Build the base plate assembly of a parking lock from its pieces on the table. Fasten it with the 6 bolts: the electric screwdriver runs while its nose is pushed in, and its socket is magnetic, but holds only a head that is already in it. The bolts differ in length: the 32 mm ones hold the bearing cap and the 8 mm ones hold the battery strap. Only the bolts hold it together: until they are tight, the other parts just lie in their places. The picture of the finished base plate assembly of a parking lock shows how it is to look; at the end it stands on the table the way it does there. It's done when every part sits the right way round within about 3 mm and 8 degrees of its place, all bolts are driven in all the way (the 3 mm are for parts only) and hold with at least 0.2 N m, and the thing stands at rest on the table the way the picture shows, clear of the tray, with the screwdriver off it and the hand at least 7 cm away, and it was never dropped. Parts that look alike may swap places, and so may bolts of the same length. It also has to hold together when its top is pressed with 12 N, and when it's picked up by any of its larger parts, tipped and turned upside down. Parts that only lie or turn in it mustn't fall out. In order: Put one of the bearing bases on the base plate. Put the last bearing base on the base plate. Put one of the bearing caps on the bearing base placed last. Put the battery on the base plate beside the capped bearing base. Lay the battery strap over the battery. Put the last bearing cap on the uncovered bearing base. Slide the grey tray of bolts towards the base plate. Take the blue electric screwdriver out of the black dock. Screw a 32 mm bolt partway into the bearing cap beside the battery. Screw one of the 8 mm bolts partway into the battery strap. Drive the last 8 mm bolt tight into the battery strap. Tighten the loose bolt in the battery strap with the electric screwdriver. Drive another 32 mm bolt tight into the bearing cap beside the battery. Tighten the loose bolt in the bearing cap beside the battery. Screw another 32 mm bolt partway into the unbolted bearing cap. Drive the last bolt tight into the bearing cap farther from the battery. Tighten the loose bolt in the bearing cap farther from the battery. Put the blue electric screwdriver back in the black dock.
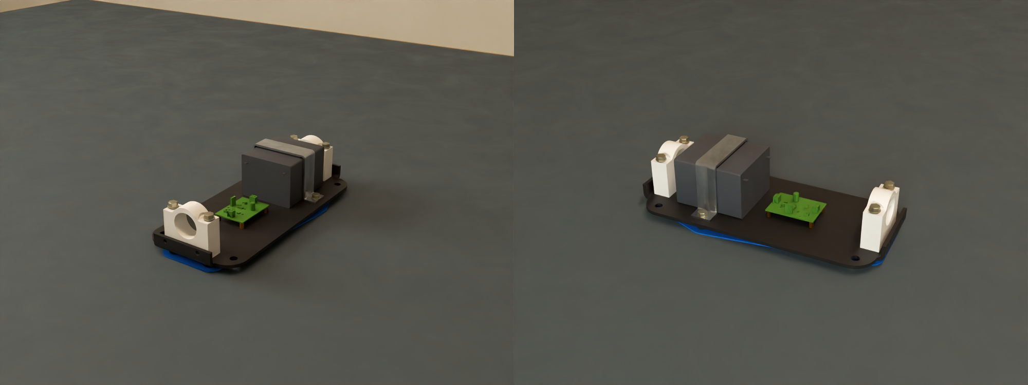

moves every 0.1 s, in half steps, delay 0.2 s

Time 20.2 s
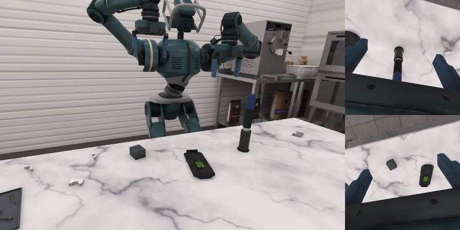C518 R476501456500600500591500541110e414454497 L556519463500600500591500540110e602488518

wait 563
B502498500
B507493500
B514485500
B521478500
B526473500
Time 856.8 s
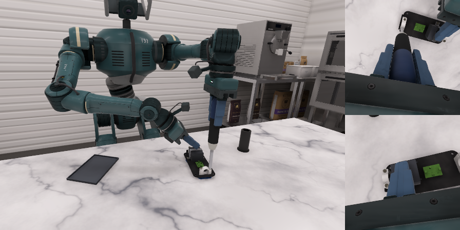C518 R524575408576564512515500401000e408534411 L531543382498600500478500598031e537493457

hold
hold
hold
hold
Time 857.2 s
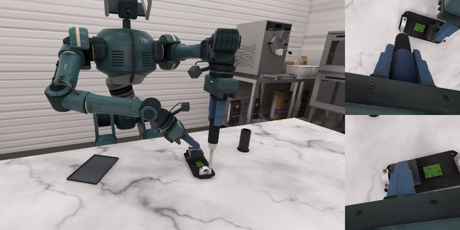C518 R524575408576564512515500401000e408534411 L531543382498600500478500598031e537493457

hold
hold
hold
hold
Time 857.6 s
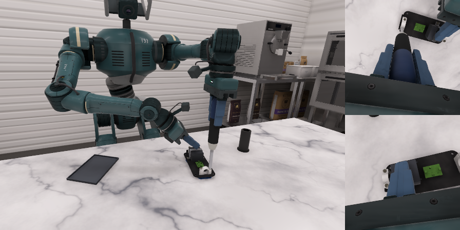C518 R524575408576564512515500401000e408534411 L531543382498600500478500598031e537493457

hold
hold
hold
hold
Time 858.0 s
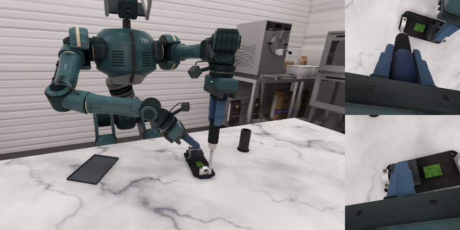C518 R524575408576564512515500401000e408534411 L531543382498600500478500598031e537493457

hold
hold
hold
hold
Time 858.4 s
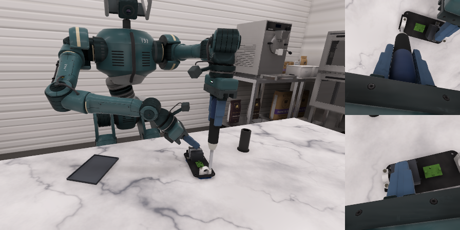C518 R524575408576564512515500401000e408534411 L531543382498600500478500598031e537493457

hold
hold
hold
hold
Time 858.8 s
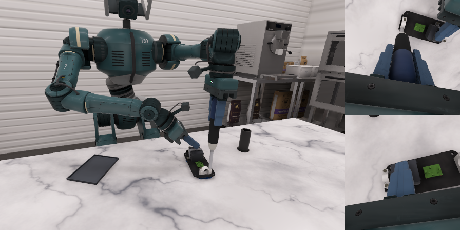C518 R524575408576564512515500401000e408534411 L531543382498600500478500598031e537493457

hold
hold
hold
hold
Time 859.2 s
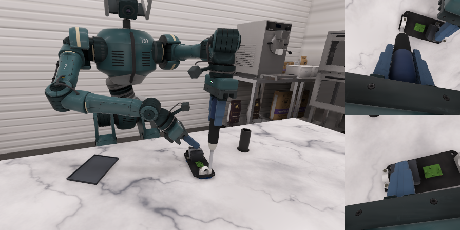C518 R524575408576564512515500401000e408534411 L531543382498600500478500598031e537493457

hold
hold
hold
hold
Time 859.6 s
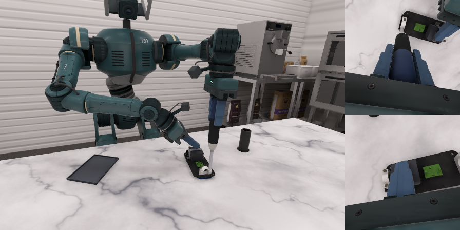C518 R524575408576564512515500401000e408534411 L531543382498600500478500598031e537493457

hold
R500504500
R500508500 L500510498
R500512500 L500506500
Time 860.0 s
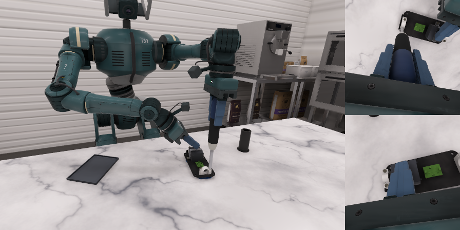C518 R524575408576564512515500401000e408534411 L531543382498600500478500598031e537493457

R500510498 L500502500
R500512498 L500496500
L500490498
L500480498
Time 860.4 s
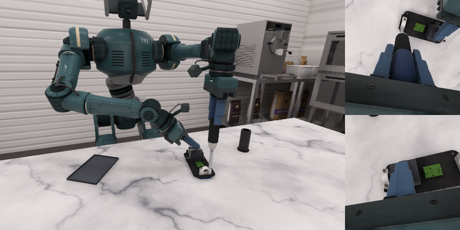C518 R524576408577563512515499401000e408535411 L530542383498600499478500598031e538492457

L500460500
R496508502 L504448504498496500500
R494500501 L513450511500492500500
R490484499 L526456525500482500500
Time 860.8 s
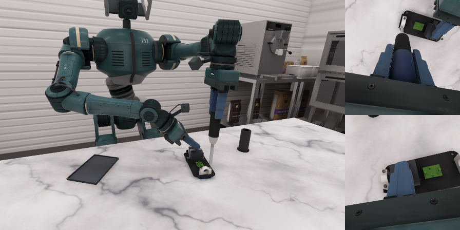C518 R524576408577563512515500401000e408535411 L531535383498600499477500597031e537489457

R488466497500500500500 L540466542500470500500
R479458492501500494540 L552476558500460500500
R465460484501500486540 L559484568500456500500
R450472475504500478540 L561486573500454500500
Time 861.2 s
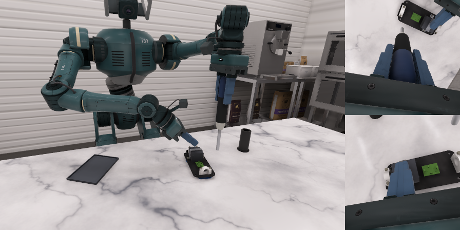C518 R521570408577562512515500401000e404533409 L539528391499600499457501590031e548486465

R437486467505498470540 L563484571502452500500
R427500462506498464538 L563484569502452500500
R424510460506500462500 L561486569500452500500
R427516462506500464500 L563488571500452500500
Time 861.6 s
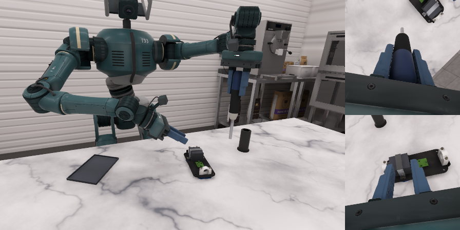C518 R510566402587548514516500401032e391536410 L552525405499600499431500572031e559485477

R433522465505500468500 L563488571500452500500
R445522472505500472500 L562488567500454500500
R462516482502500480500 L556488562500458500500
R481510490501500490500 L545490551500466500500
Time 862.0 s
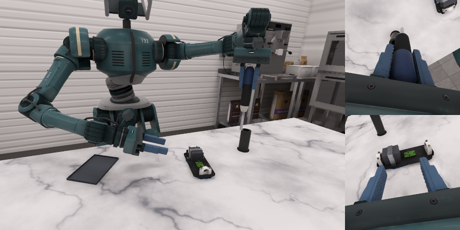C518 R494570394596524515515500401056e377548421 L566523420500600498409501542031e568486493

R494504495500500496500 L529494535500478500500
L514496518500488500500
L505496507
hold
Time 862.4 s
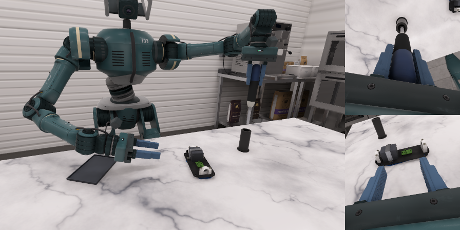C518 R490571392597517515515499401056e376553427 L574521430500600498402501521031e572486503

hold
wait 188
L500500500
L498506502
L498514502
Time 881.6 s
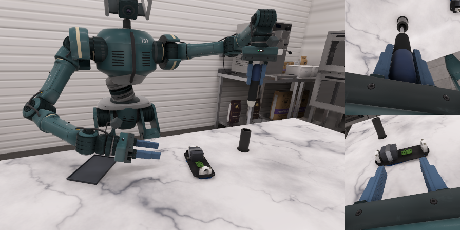C518 R490571392597517515515499401056e376553427 L575521430500600498402501520031e572486504

L498520502
L498526500
L500530500
L500534502
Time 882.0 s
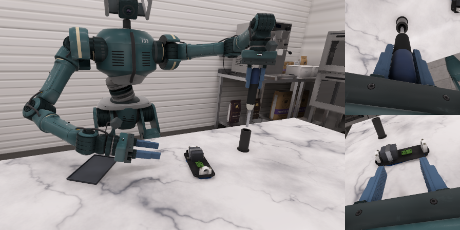C518 R490571392597517515515499401056e376553427 L574526431500600498402501520031e572488505

L500540502
L500546500
L500548502
L500546502
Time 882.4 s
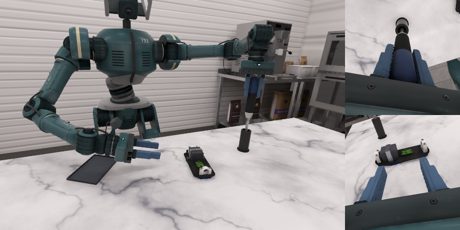C518 R490571392597517515515499401056e376553427 L574534431500600498402501520031e573491506

L500538500
L498530500
L498524500
L500516500
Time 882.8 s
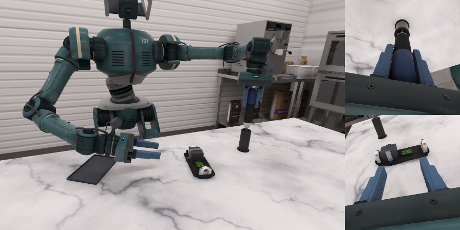C518 R490571392597517515515499401056e376553427 L574545431500600498402501520031e573495507

L500512500
L500508500
L500504500
L498502500
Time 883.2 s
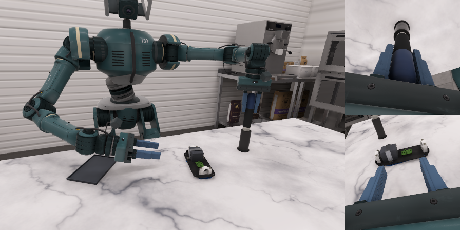C518 R490571392597517515515499401056e376553427 L574548431501600498402501520031e573496507

hold
hold
hold
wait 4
L498502500500500502521
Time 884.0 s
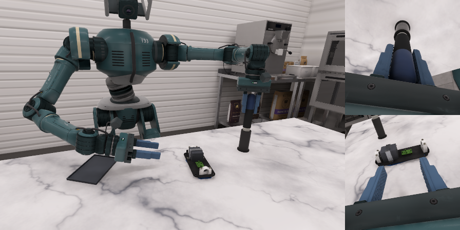C518 R490571392597517515515499401056e376553427 L574548431501600498402502520031e573496507

hold
L500500500
hold
L502498500
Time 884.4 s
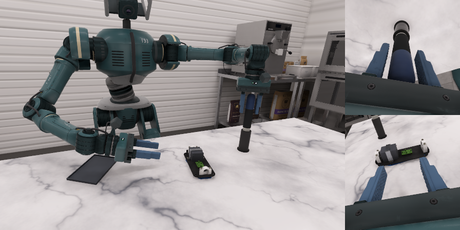C518 R490571392597517515515499401056e376553427 L574549431500600498402501520052e573497507

L502492500
L500482500500500500504
L500466500
L500452502e498476498
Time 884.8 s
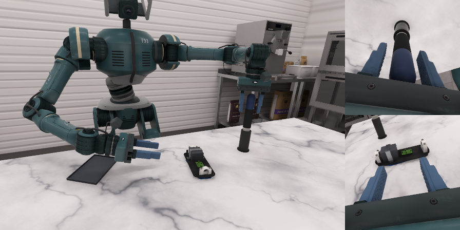C518 R490571392597517515515499401056e376553427 L574547431500600498402501520053e573496507

Re502496502 L500440502
L500430502e499476494
L500434502
L502448502
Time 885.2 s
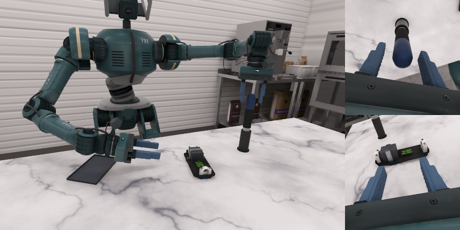C518 R490571392597517515515499401056e376552427 L574533431500600497402501520056e573490507

L500458500
L500472502
L500486502
L500496500
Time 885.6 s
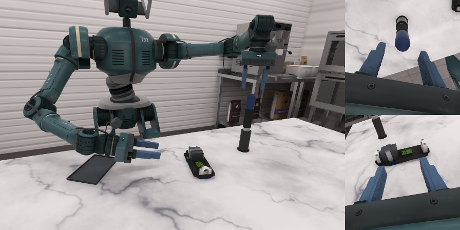C518 R490571392597517515515499401056e376552427 L574525431500600498402501520056e573488506

hold
hold
hold
hold
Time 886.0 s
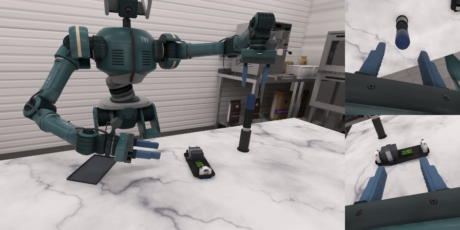C518 R490571392597517515515499401056e376552427 L574524432500600498402501520056e573487506

hold
hold
hold
hold
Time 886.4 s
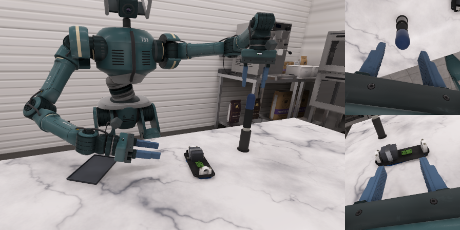C518 R490571392597517515515499401056e376552427 L574524432500600498402501520056e573487506

hold
hold
hold
hold
